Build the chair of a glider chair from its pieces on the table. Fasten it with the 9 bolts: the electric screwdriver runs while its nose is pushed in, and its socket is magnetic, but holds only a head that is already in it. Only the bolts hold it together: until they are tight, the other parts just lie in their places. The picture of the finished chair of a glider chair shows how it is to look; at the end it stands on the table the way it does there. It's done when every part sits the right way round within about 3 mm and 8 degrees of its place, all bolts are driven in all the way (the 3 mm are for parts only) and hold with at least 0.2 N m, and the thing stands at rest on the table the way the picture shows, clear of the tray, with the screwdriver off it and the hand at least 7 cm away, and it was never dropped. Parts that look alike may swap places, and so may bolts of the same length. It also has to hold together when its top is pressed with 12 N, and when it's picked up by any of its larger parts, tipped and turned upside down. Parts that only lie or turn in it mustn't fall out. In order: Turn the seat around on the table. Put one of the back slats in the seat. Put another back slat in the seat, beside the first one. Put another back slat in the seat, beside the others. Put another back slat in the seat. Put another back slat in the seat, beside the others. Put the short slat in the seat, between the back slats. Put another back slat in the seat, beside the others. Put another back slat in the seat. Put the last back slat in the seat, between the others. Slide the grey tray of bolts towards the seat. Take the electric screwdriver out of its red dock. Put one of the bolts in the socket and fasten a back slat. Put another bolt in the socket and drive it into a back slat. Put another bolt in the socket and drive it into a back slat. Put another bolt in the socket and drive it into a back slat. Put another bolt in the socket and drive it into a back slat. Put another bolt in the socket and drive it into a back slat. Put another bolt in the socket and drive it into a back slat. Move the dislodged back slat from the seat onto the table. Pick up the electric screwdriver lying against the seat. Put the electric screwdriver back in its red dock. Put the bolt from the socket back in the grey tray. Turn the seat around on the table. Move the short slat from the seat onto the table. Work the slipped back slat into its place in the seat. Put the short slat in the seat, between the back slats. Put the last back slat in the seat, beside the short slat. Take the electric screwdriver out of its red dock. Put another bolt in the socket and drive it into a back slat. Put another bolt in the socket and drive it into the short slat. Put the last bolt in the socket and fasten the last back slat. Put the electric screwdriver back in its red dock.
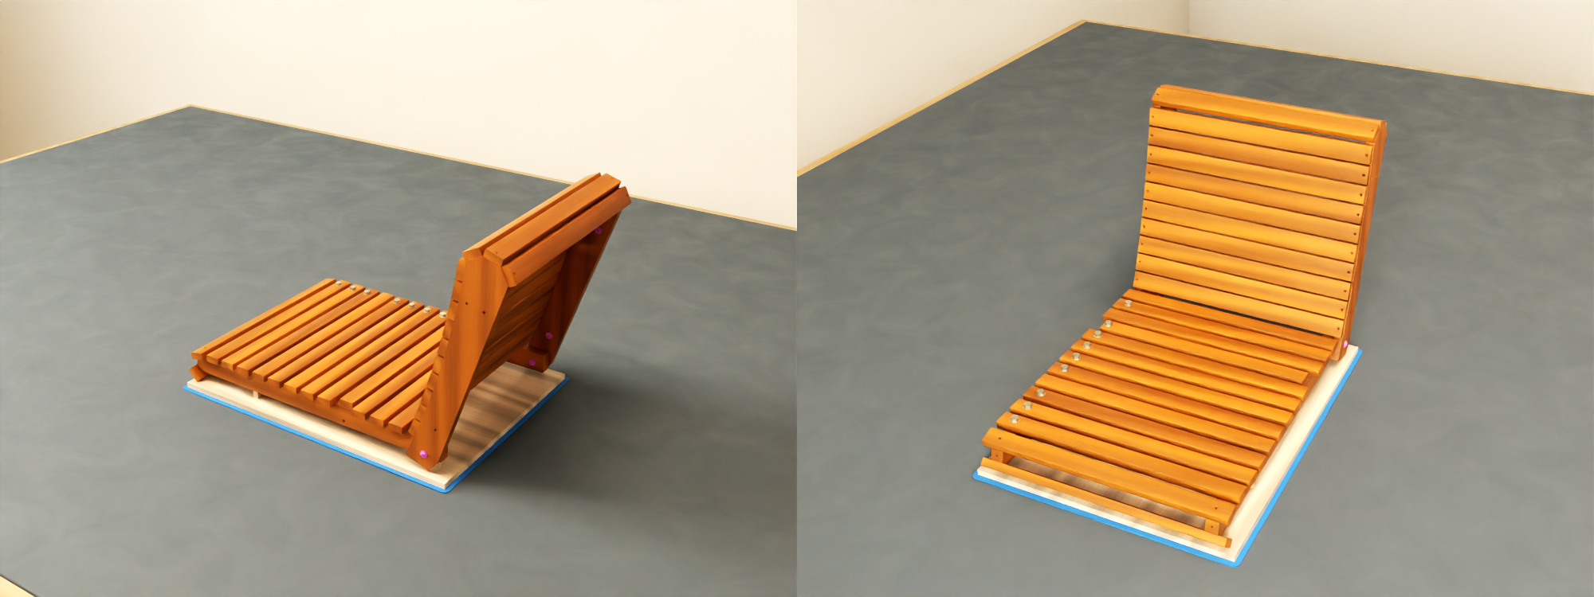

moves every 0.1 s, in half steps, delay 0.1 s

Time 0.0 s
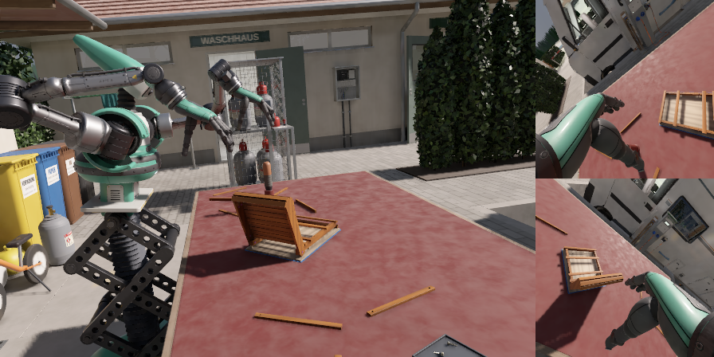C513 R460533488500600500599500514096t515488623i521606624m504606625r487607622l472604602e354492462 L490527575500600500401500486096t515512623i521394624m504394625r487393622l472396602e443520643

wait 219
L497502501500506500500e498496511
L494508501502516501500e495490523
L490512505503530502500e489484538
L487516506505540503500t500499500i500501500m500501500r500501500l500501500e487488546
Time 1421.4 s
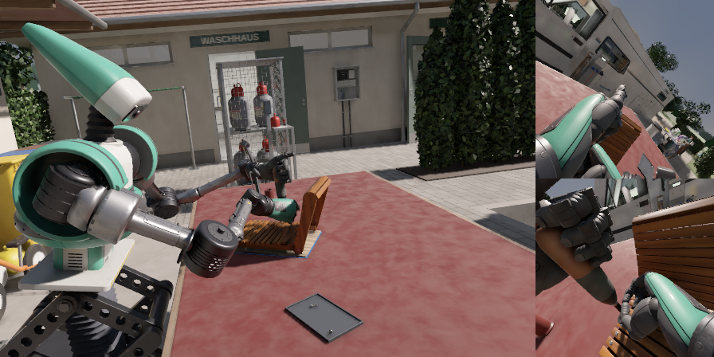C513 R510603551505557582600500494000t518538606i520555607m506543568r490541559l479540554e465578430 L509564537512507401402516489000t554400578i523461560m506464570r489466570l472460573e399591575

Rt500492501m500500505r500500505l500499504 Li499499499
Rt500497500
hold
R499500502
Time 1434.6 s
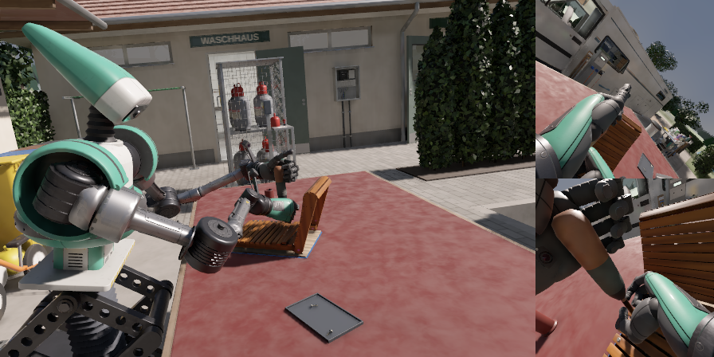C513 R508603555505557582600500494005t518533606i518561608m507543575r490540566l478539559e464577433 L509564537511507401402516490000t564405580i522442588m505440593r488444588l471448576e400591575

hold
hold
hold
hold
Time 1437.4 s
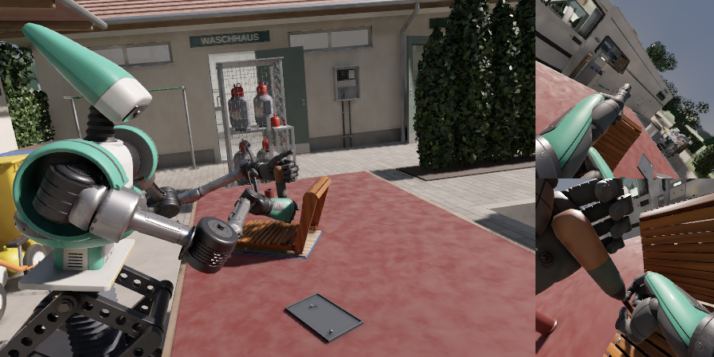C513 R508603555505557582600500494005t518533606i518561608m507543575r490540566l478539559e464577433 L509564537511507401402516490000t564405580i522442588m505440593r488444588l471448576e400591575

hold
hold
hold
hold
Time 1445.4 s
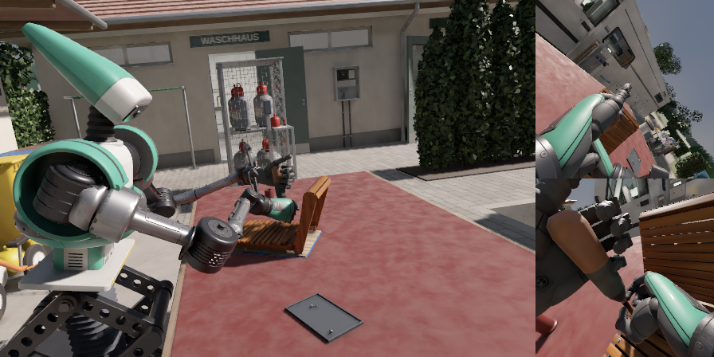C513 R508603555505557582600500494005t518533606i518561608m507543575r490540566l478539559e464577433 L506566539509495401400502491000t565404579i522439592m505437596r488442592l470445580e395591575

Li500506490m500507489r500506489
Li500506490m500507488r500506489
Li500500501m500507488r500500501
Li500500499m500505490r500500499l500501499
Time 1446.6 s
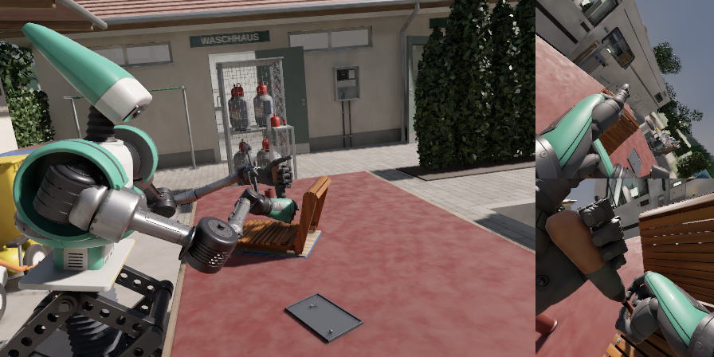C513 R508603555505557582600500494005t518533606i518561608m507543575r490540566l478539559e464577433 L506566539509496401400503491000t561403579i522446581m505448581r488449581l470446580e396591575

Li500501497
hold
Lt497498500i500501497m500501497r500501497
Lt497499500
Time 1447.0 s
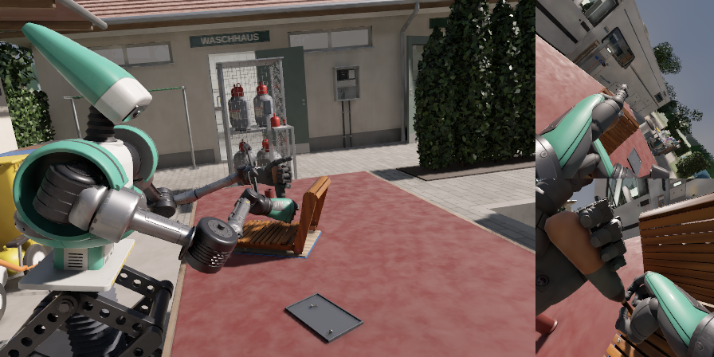C513 R508603555505557582600500494005t518533606i518561608m507543575r490540566l478539559e464577433 L506566539509495401400502491000t558402578i522446580m505449580r488450580l470447580e396591575

Lm500501496
Lr500501497
Lt499499500i500501497m500501497
hold
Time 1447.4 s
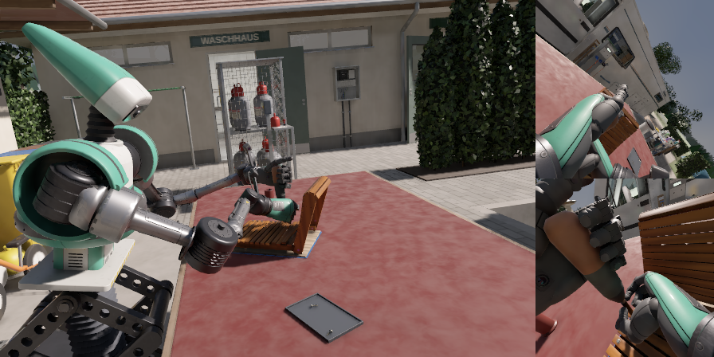C513 R508603555505557582600500494005t518533606i518561608m507543575r490540566l478539559e464577433 L506566539509495401400502491000t558402578i522446579m505449579r488450579l470446580e396591575

Lt498499500
Lr500501497
hold
Lt496498499m500501496
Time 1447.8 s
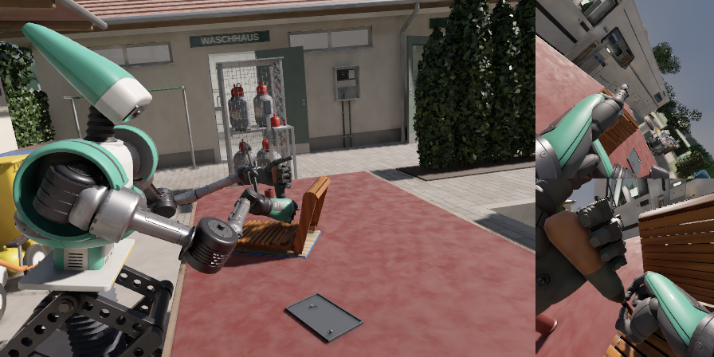C513 R508603555505557582600500494005t518532606i518561608m507543575r490540566l478539559e464577433 L506566538508495400400503491000t559402578i522447578m505450578r488451578l470447580e396591575

Lt499499500i500501497m500501497r500501498
hold
Lt497499500
Lr500501496
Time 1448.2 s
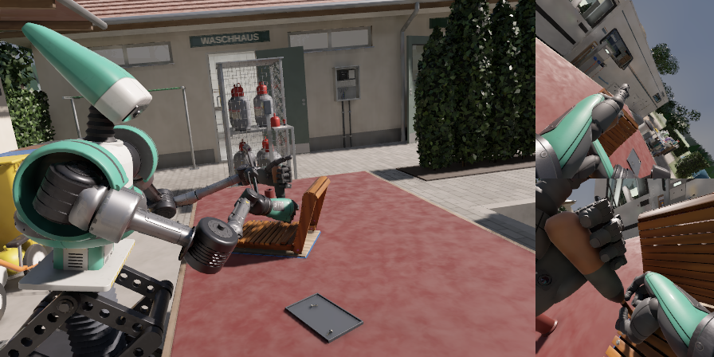C513 R508603554505557582600500494005t517532606i518561608m507543575r490540566l478539559e464577433 L506566538509495401400504491000t561403578i522446579m505450579r488452579l470447580e396592574

hold
Lr500501496
hold
Lt497498500
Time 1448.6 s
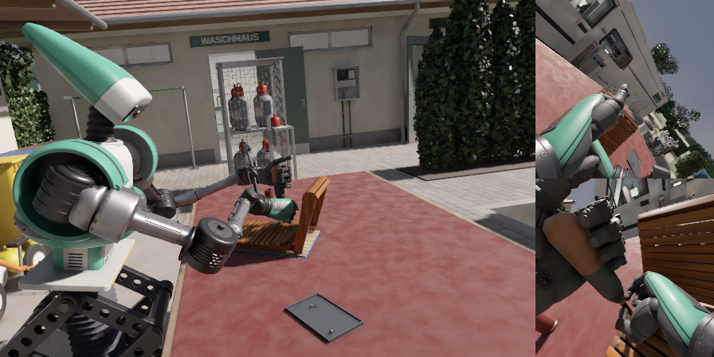C513 R508603554505557582600500494005t518532606i518561608m507543575r490540566l478539559e464577433 L506566538508495400401505492000t559402578i522447578m505450578r488452577l470447579e396592574

Lt496498500
Lt496498500m500501496
Lt495498500
Lt495498500r500501496
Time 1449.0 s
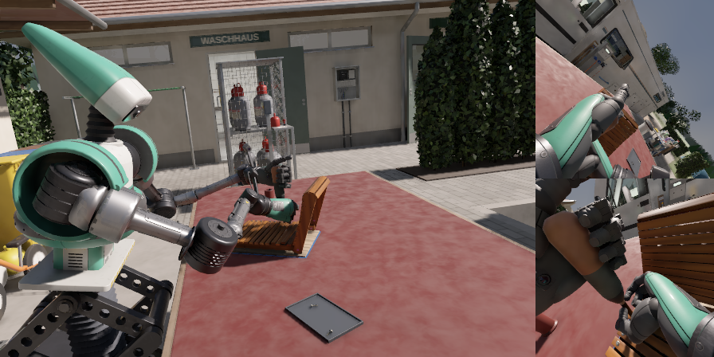C513 R508603555505557582600500494005t518532606i518561608m507543575r490540566l478539559e464577433 L506566538509495401400503491000t559402578i522447578m505450578r488452578l470447579e396592574

hold
hold
Lt496498500l501501498
hold
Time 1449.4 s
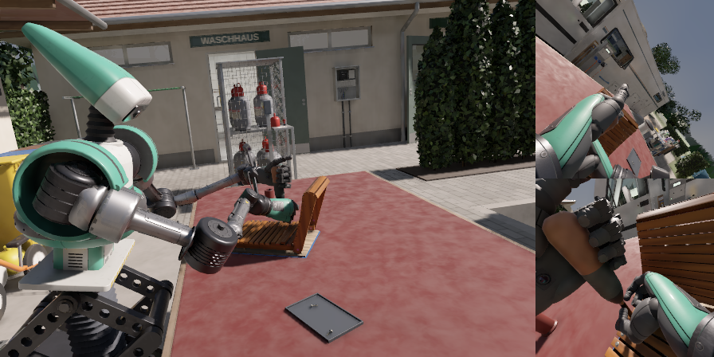C513 R508603554505557582600500494005t517532606i518561608m507543575r490540566l478539559e464577433 L506566539508495400400504492000t560403578i522447578m505450578r488453577l470447579e396592574

hold
Lt497499501r500501496
Ll500501499
hold
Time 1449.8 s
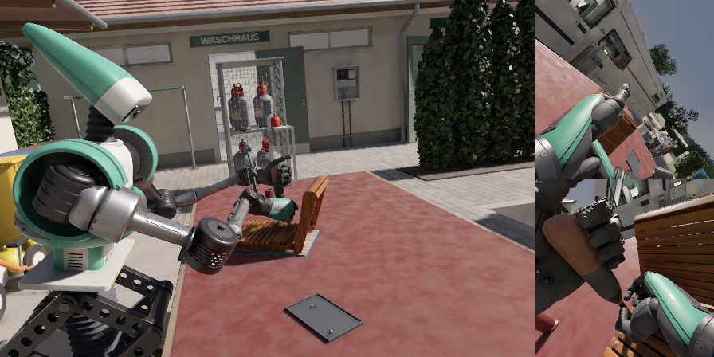C513 R508603554505557582600500494006t517531607i518561608m507543575r490540566l478539559e464577433 L506566539508494401400505492000t562404578i522447578m505450578r488453578l471448578e397592574

Ll500501499
Rt500502499 Lt497498500i500501496r500501496l500501499
Lm500501496
hold
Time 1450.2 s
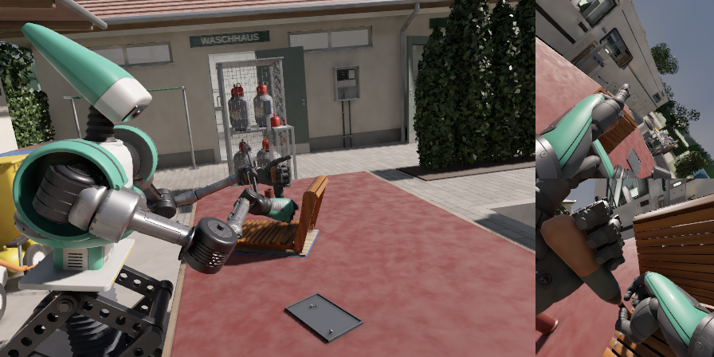C513 R508603555505557582600500494006t517531607i518561608m507543575r490540566l478539559e464577433 L505566539508494400400504492000t562404579i522448577m505450577r488454576l471449578e396592574

Lt497499500l500501499
hold
Rt501503499 Lt496498501l500501499
Rt501504499 Ll500501499
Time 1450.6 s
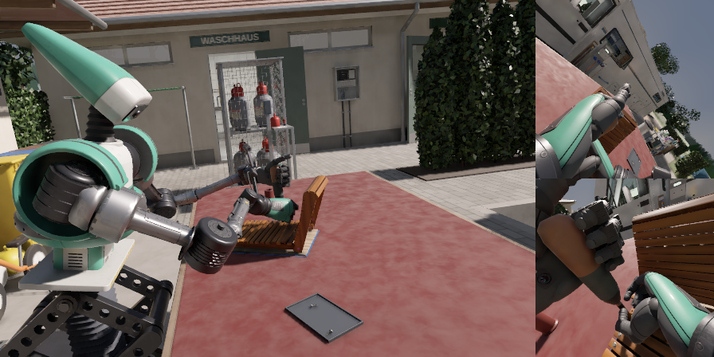C513 R508603555505557582600500494007t517531607i518561608m507543575r490540566l478539559e464577433 L506565539509495401400504491000t564405578i522447576m505451577r488453575l471450577e396591574

Rt501504498 Lt497498501
hold
Rt501505498
Lt495498500i500501497
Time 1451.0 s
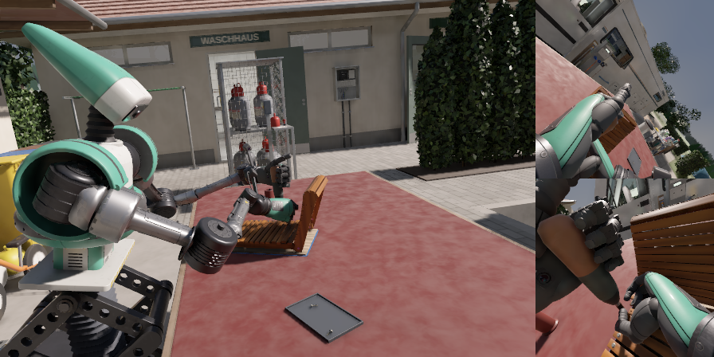C513 R507603554505557582600500494007t517530607i518561608m507543575r490540566l478539559e464577433 L506565540508495400400505491000t566405579i522447577m505451577r488453576l471450577e396591575

Rt501504498 Ll500501498
hold
hold
Rt501505498 Lt496498500
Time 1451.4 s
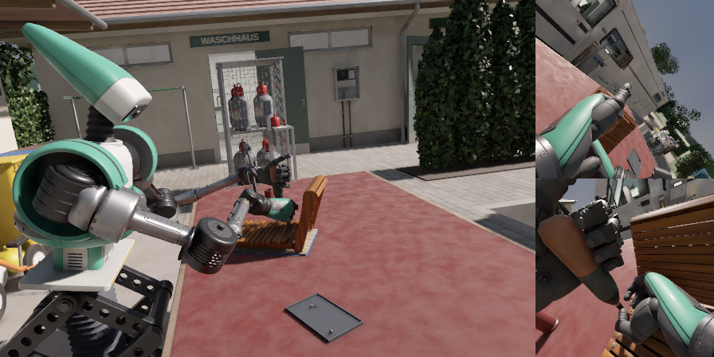C513 R507603555504557582600500495007t517530607i518561608m507543575r490540566l478539559e464577433 L506565539508495400400504491000t566405579i522447576m505450577r488453576l471451577e396591574

Rt501504499 Lt494497500l500501498
Lt495497500m500501496
Lt493497501r500501496
Lt494497501l500501498
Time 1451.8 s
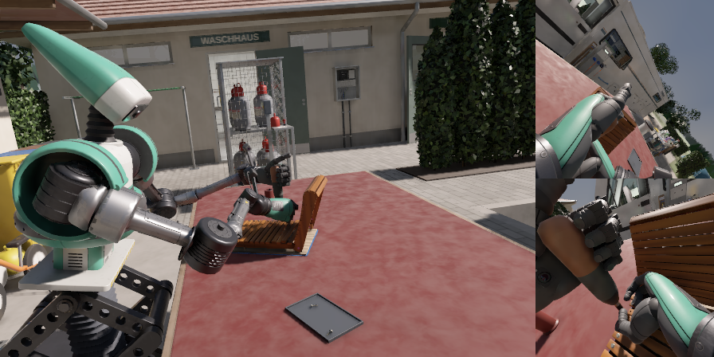C513 R507603554504557582600500495007t517530607i518561608m507543575r490540566l478539559e464577433 L505565539508496400400506492000t565405578i522448575m505451576r488454575l471451576e397592574

Lt495498501
Lt494497500
Lt494497500i500501497
Rt501505498
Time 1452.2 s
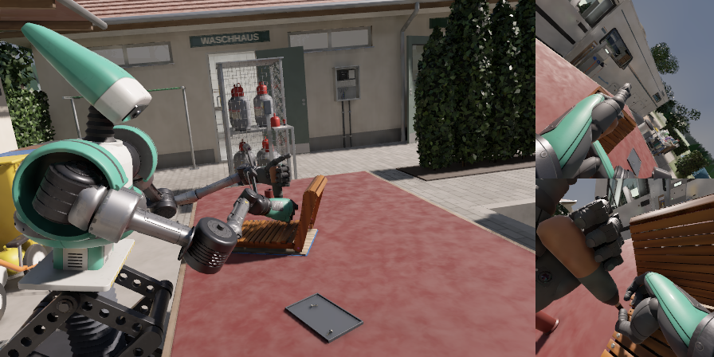C513 R507603555504557582600500495007t517530608i518561608m507543575r490540566l478539559e464577433 L506565539508495400400504492000t565405578i522447576m505450577r488453576l471452576e397591574

Lt495498501
hold
hold
Rt501499499i499506500 L500504493
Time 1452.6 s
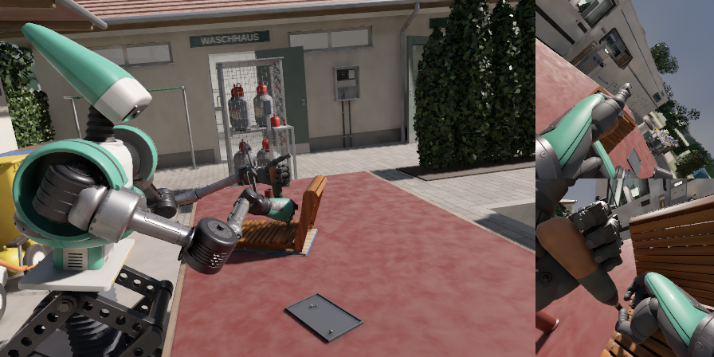C513 R507603555504557582600500495008t516530608i518561608m507543575r490540566l478539559e464577433 L506565539508495400400504492000t566406578i522448575m505451576r488453575l471452576e397591575

Rt501498498 L504504493497496508500t493497500
R507502497t501498499 L508504491499496509500t494497500
R504502491 L509502489499496509500i500501497
R501500479 L509502489500496507500t496498501
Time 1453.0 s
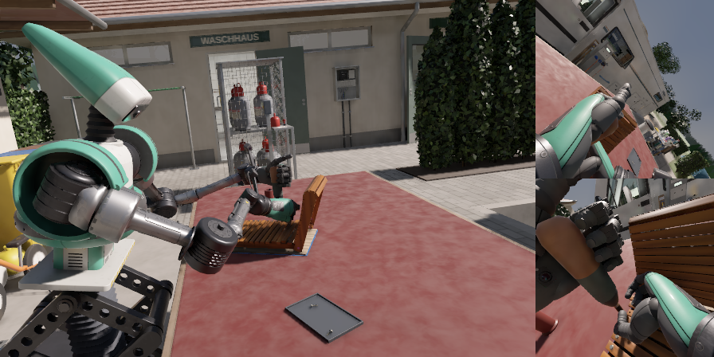C513 R508603554504557582600500495014t517526607i518567608m507543575r490540566l478539559e464577433 L507566539509495400400502491000t565405578i522448575m505451576r488453576l471452576e397591575

R500500471t500501499 L510502488501498506500t496498501
R498500467 L512502489501492506500t499499501i500501497m500501497l500501499
R498500467 L513502492501482503500t501500501m500501497r500501497
R499500473 L513502492499472502500l500501499
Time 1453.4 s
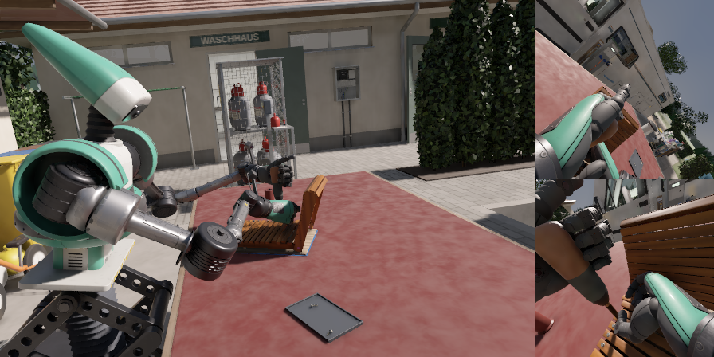C513 R508603549505557582600500494013t517527606i518567608m507543575r490540566l478539559e465579428 L508566539513497401401498487000t564404579i522449573m505451574r488454574l471453574e397589576

L513504492497470501500m500500497
L511504490498476499500l500501499
Lt498499500
Li500501497m500501497l500501499
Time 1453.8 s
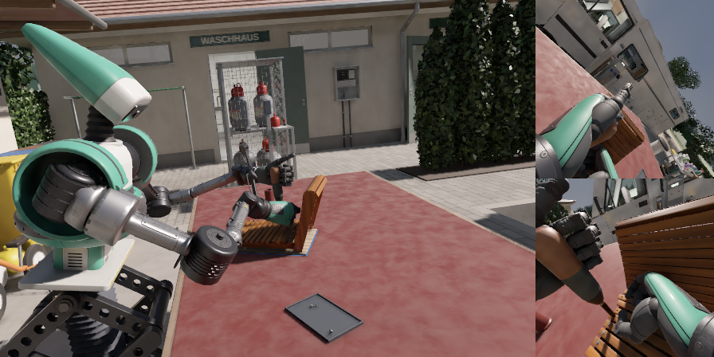C513 R508603546505557582600500494013t517527606i518567608m507543575r490540566l478539559e465579424 L511565539531497405405499469000t567405580i522449572m505450574r488454573l471453573e392589577

Li500501497m500501496
Lr500501497
Ll500501499
Li500501497
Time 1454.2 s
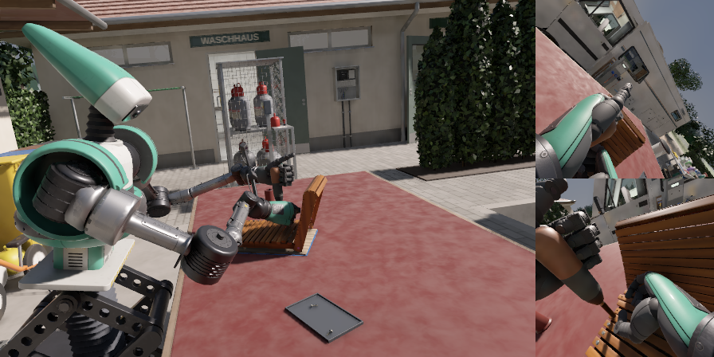C513 R508603546505557582600500494013t517527606i518567608m507543575r490540566l478539559e465579424 L511565540531497405405500469000t566405579i522448571m505450573r488453573l471454573e391589577

hold
hold
hold
hold
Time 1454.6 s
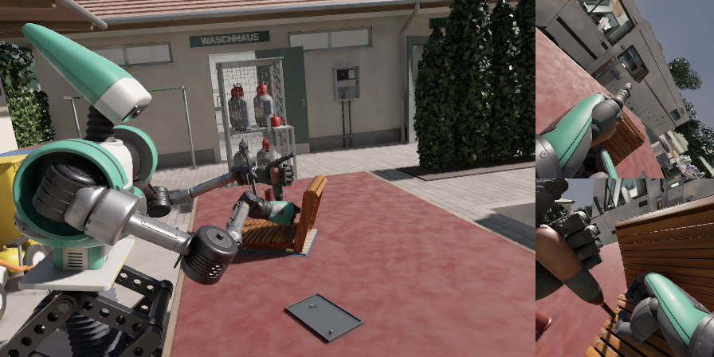C513 R508603546505557582600500494013t517527606i518567608m507543575r490540566l478539559e465579424 L511565540531497405405499469000t566405579i522449571m505450573r488454573l471454573e391589577

hold
hold
hold
hold
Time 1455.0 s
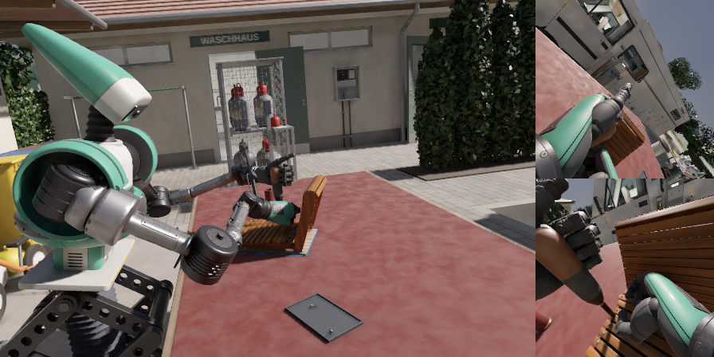C513 R508603546505557582600500494013t517527606i518567608m507543575r490540566l478539559e465579424 L511565539530497405405499470000t566405579i522449571m505451573r488454573l471454573e392589577

hold
hold
hold
hold
